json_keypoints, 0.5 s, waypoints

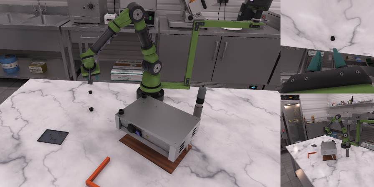R 22 -342 122, -54 -12 -84, 38 -92 -11, 40. Camera 1017 -8 666, -85 -4 -53, -6 100 2
{"arm": {"points": [86.3, -327.1, 222.5, 10.6, -314.0, 125.5, 33.1, -369.1, 119.0]}}

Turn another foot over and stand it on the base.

{"arm": {"points": [67.5, -355.3, 139.6, -17.8, -346.7, 50.4, -2.2, -404.6, 50.0]}}
